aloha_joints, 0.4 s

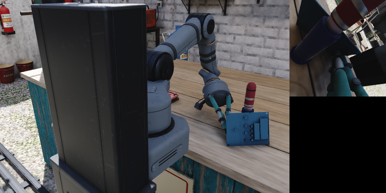R joints -34 32 64 97 -69 99 46, 379 -90 807, -66 -65 -38, -27 -27 92, 10. Torso joints 654. Base. Camera -359 -397 1242, 67 64 -38, 68 -73 -2
[-0.594, 0.558, 1.109, 1.690, -1.209, 1.727, 0.803, 0.08, 0.654, 0.000, 0.000, 0.000]

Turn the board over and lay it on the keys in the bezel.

[-0.596, 0.569, 1.068, 1.730, -1.216, 1.725, 0.800, 0.00, 0.654, 0.000, 0.000, 0.000]
